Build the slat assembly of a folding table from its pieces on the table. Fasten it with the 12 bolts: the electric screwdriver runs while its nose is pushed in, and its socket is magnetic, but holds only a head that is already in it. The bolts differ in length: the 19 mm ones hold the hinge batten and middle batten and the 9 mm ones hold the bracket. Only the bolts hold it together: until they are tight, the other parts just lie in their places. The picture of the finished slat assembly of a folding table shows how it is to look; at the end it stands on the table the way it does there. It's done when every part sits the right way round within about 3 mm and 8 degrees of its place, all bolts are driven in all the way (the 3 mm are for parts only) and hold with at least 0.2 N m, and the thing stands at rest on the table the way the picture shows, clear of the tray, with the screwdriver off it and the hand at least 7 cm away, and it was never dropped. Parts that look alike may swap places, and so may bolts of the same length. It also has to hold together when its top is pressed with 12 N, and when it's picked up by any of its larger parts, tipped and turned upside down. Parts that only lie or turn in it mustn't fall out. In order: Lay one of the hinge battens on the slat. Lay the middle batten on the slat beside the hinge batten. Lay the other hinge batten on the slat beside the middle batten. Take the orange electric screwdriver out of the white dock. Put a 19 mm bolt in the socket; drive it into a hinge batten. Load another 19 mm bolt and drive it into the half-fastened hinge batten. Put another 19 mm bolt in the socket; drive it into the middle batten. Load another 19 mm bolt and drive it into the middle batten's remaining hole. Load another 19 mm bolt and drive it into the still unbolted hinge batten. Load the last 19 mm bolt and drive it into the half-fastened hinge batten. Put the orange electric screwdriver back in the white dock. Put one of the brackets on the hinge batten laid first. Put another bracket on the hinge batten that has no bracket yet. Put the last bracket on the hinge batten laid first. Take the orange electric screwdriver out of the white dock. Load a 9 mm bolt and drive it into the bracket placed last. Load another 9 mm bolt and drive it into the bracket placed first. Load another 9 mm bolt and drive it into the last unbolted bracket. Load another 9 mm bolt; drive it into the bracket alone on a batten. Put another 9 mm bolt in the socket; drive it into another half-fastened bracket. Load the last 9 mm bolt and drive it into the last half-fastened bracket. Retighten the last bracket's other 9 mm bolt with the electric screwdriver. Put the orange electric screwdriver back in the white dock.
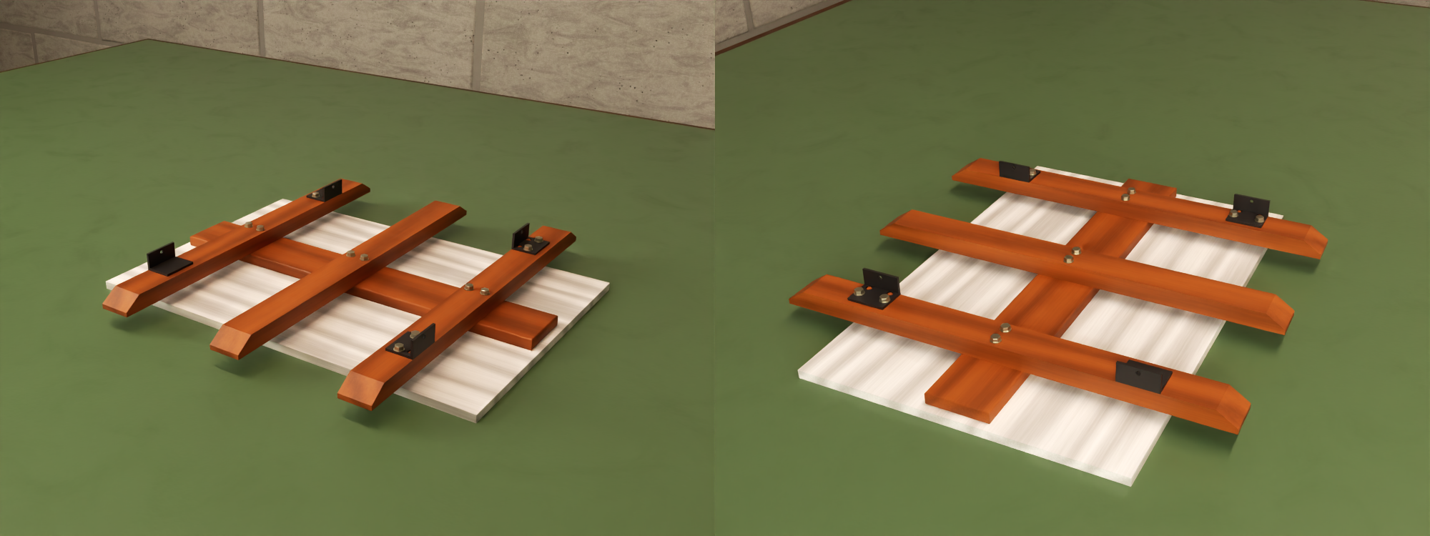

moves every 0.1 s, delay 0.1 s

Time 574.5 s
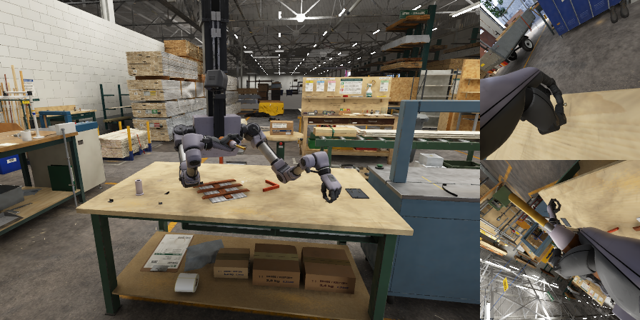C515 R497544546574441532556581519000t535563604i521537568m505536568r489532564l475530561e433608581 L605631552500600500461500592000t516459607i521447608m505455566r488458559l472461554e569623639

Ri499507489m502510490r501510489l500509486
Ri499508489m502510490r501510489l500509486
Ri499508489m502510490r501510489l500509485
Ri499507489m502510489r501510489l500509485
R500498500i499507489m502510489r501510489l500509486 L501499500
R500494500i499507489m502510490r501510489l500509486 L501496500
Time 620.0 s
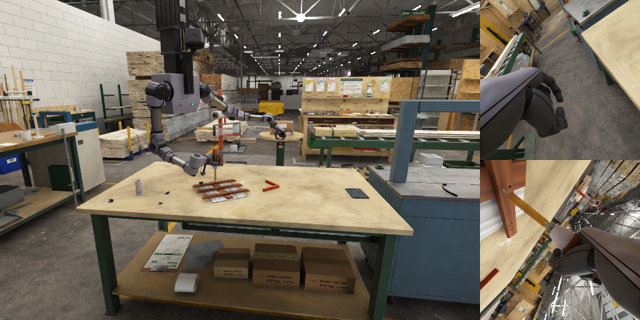C515 R474610670597509520479513597000t535563604i521537568m505536568r489532564l475530561e366584673 L589604825499600500400499495001t516465608i522441610m505457574r489460566l473462559e485545809

Ri499507489m502510490r501510489l500509486
Ri499507489m502510490r501510489l500509486
Ri499507489m502510490r501510489l500509486
Ri499508490m502510490r501510489l500509485
Ri499508490m502510489r501510489l500509485
Ri499508490m502510489r501510489l500509485
Ri499507490m502510490r501510489l500509486
Ri499507490m502510490r501510489l500509486
Ri499507489m502510490r501510489l500509486
Ri499507489m502510490r501510489l500509485
Ri499508490m502510490r501510489l500509485
Ri499508490m502510490r501510489l500509485
Ri499508490m502510490r501510489l500509486
Ri499507490m502510490r501510489l500509486
Ri499507489m502510489r501510489l500509486
Ri499507489m502510489r501510489l500509485
R501500500i499507489m502510489r501510489l500509485
R501502500i499508490m502510490r501510489l500509485
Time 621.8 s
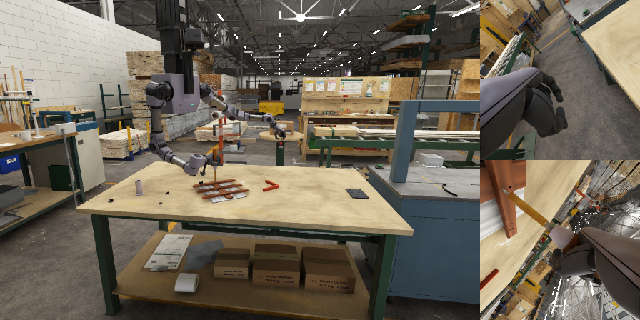C515 R474610670597509520479513597000t535563604i521537568m505536568r489532564l475530561e366584673 L589604825499600500400499495001t516465608i522441610m505457574r489460566l473462559e485545809

R500504500i499508490m502510490r501510489l500509486
R500504500i499508490m502510490r501510489l500509486
R500505500i499508490m502510490r501510489l500509486
R501505500i499507490m502510490r501510489l500509485
R500506500i499507490m502510490r501510489l500509485
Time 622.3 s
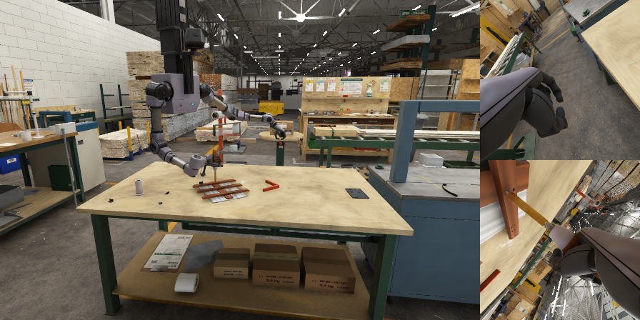C515 R474612670597509520479513597000t535563603i521537568m505536568r489532564l475530561e366584673 L589604825499600500400499495001t516465608i522441610m505457574r489460566l473462559e485545809

Ri499508490m502510490r501510489l500509486
Ri499508490m502510490r501510489l500509486
Ri499507490m502510490r501510489l500509486
R499503501i499507489m502510490r501510489l500509485
Ri499507489m502510490r501510489l500509485
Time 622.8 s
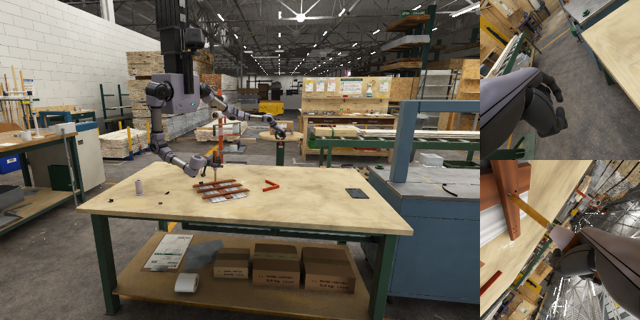C515 R474613670597510520478512597000t535563603i521537568m505536568r489532564l475530561e367584672 L589604825500600500400500494001t516465608i522441610m505457574r489460566l473462559e485545809

Ri499507489m502510490r501510489l500509486
R499503500i499508490m502510490r501510489l500509486
R499504500i499508490m502510489r501510489l500509486
Ri499508490m502510489r501510489l500509486
Ri499507489m502510489r501510489l500509485
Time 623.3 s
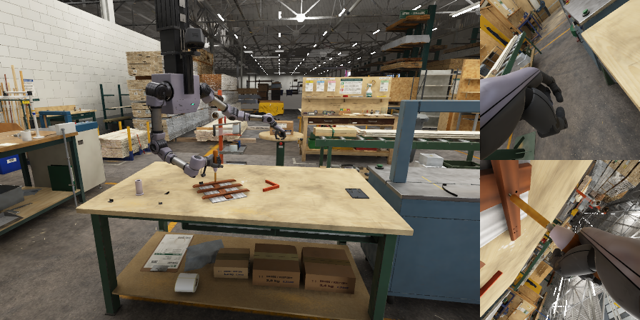C515 R474613670597511520478512597000t535563603i521537568m505536568r489532564l475530561e367584672 L589604825500600500400499495001t516465608i522441610m505457574r489460566l473462559e485545809

Ri499507489m502510490r501510489l500509485
Ri499507489m502510490r501510489l500509486
R499503501i499508490m502510490r501510489l500509486
Ri499508490m502510490r501510489l500509486
R499504501i499508490m502510490r501510489l500509486
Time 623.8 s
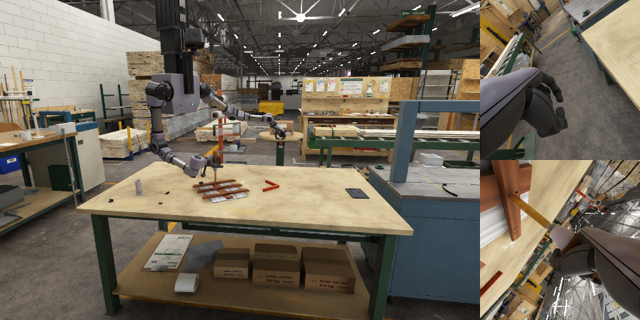C515 R474614670597511520479512597000t535563604i521537568m505536568r489532564l475530561e367584672 L589604825500600500400499495001t516465608i522441610m505457574r489460566l473462559e485545809

Ri499507490m502510490r501510489l500509486
Ri499507489m502510490r501510489l500509486
Ri499507489m502510490r501510489l500509485
Ri499507489m502510489r501510489l500509485
R499503500i499508490m502510490r501510489l500509486
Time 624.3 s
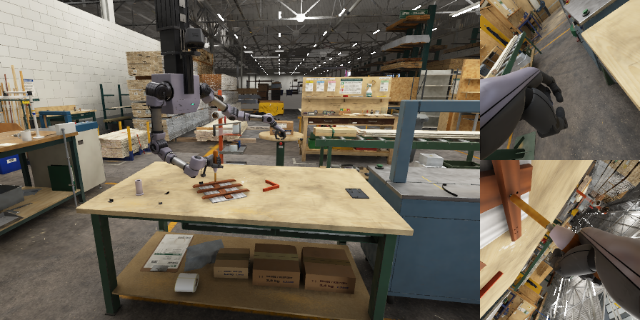C515 R474614670597511520478513597000t535563604i521537568m505536568r489532564l475530561e367584672 L589604825500600500400500495001t516465608i522441610m505457574r489460566l473462559e485545809

R499504500i499508490m502510490r501510489l500509486
Ri499508490m502510490r501510489l500509486
Ri499507490m502510490r501510489l500509486
Ri499507489m502510489r501510489l500509486
Ri499507489m502510489r501510489l500509486
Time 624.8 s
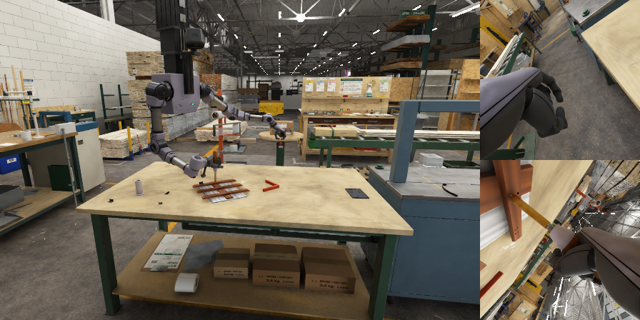C515 R474614670597511520479512597000t535563603i521537568m505536568r489532564l475530561e367584672 L589604825500600500400500495001t516465608i522441610m505457574r489460566l473462559e485545809

Ri499507489m502510489r501510489l500509486
R499504501i499508490m502510490r501510489l500509486
Ri499508490m502510490r501510489l500509486
Ri499508490m502510490r501510489l500509486
Ri499507490m502510490r501510489l500509485
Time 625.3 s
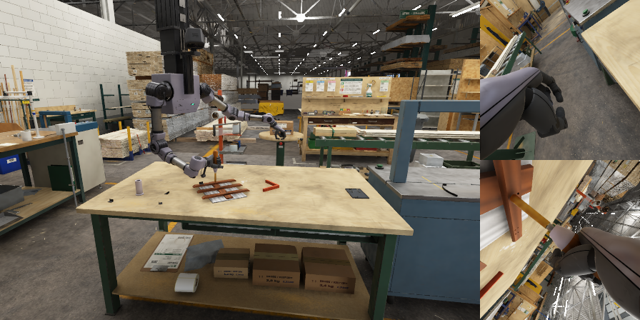C515 R474614670597511520479512597000t535563603i521537568m505536568r489532564l475530561e367584672 L589604825500600500400499495001t516465608i522441610m505457574r489460566l473462559e485545809

Ri499507489m502510490r501510489l500509485
Ri499507489m502510490r501510489l500509486
R499504500i499508490m502510490r501510489l500509486
Ri499508490m502510490r501510489l500509486
Ri499508490m502510490r501510489l500509486
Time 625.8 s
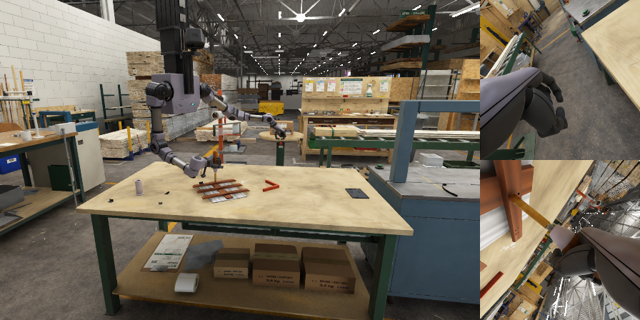C515 R474615670597511520478512597000t535563603i521537568m505536568r489532564l475530561e367584672 L589604825500600500400499495001t516465608i522441610m505457574r489460566l473462559e485545809

Ri499507489m502510490r501510489l500509485
Ri499507489m502510490r501510489l500509485
Ri499507489m502510490r501510489l500509486
R499504501i499508490m502510490r501510489l500509486
Ri499508490m502510490r501510489l500509486
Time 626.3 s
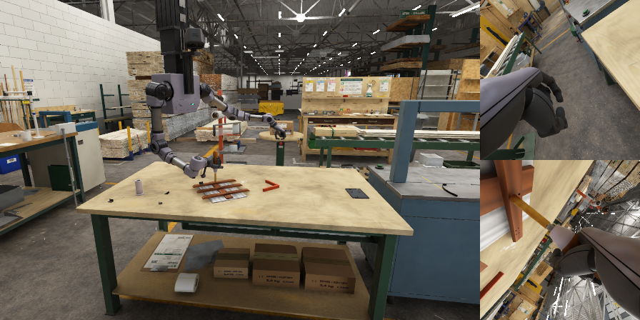C515 R474615670597511520479512597000t535563604i521537568m505536568r489532564l475530561e367584672 L589604825500600500400499495001t516465608i522441610m505457574r489460566l473462559e485545809

Ri499508490m502510489r501510489l500509486
Ri499507490m502510489r501510489l500509486
Ri499507489m502510490r501510489l500509486
Ri499507489m502510489r501509488l500509485
Rt499502498i499507489m502510489r501509488l500509485
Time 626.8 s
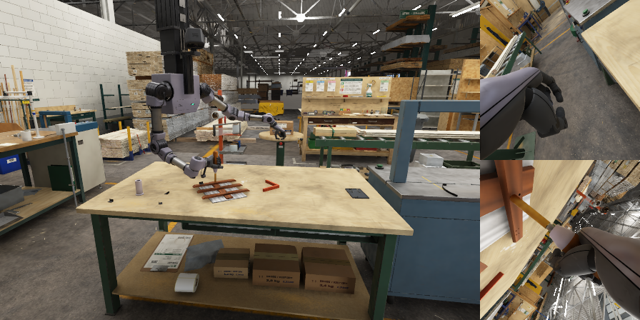C515 R474615670597511521478512597000t535563603i521537568m505536568r489532564l475530561e367584672 L589604825500600500400499495001t516465608i522441610m505457574r489460566l473462559e485545809

Ri499507489m502510489r501509489l500509485
Ri499507490m502510490r501510489l500509485
Ri499508490m502510490r501510489l500509485
Ri499508490m502510490r501510489l500509485
Ri499508490m502510490r501510489l500509485
Ri499507490m502510490r501510489l500509485
Ri499507490m502510490r501510489l500509485
Ri499507490m502510490r501510489l500509485
Ri499508489m502510489r501510489l500509485
Ri499508489m502510489r501510489l500509485
Ri499508490m502510490r501510489l500509485
Ri499507490m502510490r501510489l500509485
Ri499507490m502510490r501510489l500509485
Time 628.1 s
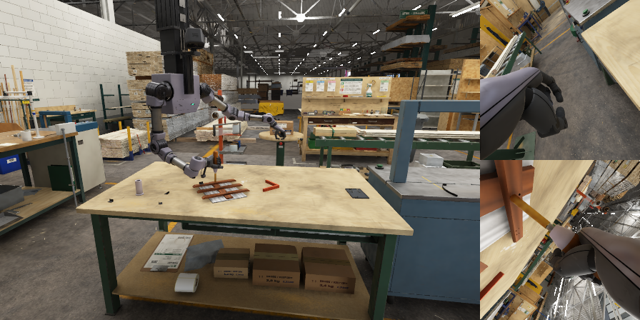C515 R474615670597511520478512597000t535563603i521537568m505536568r489532564l475530561e367584672 L589604825500600500400499495001t516465608i522441610m505457574r489460566l473462559e485545809

R496499502499500496500i499507490m502510490r501510489l500509485
R493496503498500493500i499508490m502510490r501510489l500509485
R487495506495500489500i499508489m502510490r501510489l500509485
R483495508493500485500i499508489m502510489r501510489l500509485
R481497509492500482500i499507489m502510489r501510489l500509485
R479499509491500481500i499507490m502510489r501510489l500509485
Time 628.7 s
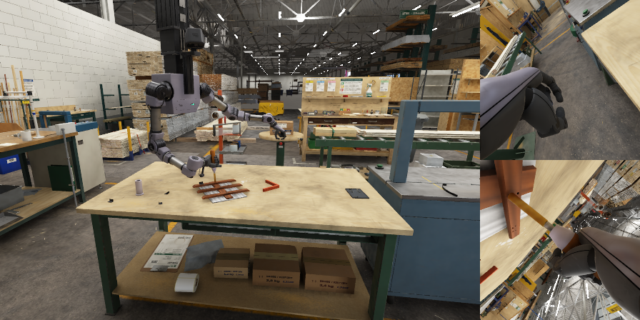C515 R470612672598499520481521596000t535563603i521537568m505536568r489532564l475530561e362584675 L589604825500600500400499495001t516465608i522441610m505457574r489460566l473462559e485545809

R479500510491500481500i499508490m502510490r501510489l500509486
R480501511491500482500i499508490m502510490r501510489l500509486
R484502509493500485500i499508490m502510490r501510489l500509486
R489502506495500490500i499508490m502510490r501510489l500509486
R494500504497499494500i499508490m502510490r501510489l500509486
